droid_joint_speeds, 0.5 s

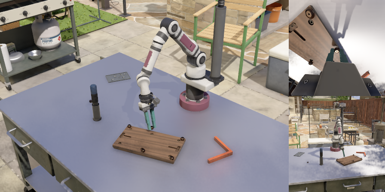R joints 4 36 114 18 38 64, 377 37 56, 4 25 -97, -98 19 1, 18. Camera 1370 1070 1114, -58 -63 -52, -72 69 -3

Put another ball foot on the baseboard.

[-0.11, 0.07, 0.01, 0.12, -0.11, 0.01, 1.00]
